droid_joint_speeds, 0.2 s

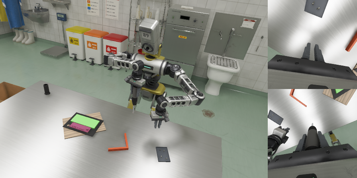R joints 106 1 -82 72 -77 102 -97, 435 53 296, 0 0 -100, -17 -99 0, 38. L joints 69 51 -70 100 -102 96 79, 454 251 104, 0 0 -100, 55 -83 0, 15. Torso joints 361. Base. Camera 1401 431 986, -78 -32 -53, -42 90 9

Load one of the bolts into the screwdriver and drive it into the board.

[-0.01, 0.12, 0.00, 0.11, 0.00, 0.01, 0.06, 0.75, 0.03, -0.14, -0.02, -0.08, -0.02, 0.02, -0.04, 0.86, 0.000, 0.000, 0.000, 0.35]
